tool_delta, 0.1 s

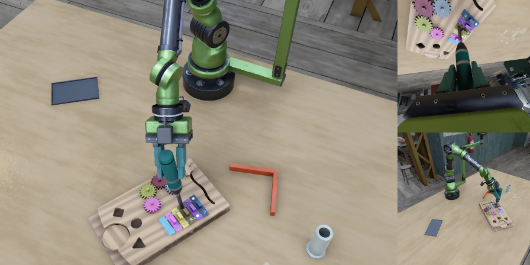R -61 804 538, 3 82 -58, 98 -12 -12, 37. Camera 993, 0 78 63, 100 0 0

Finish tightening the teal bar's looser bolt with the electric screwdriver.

R503483503490500507464
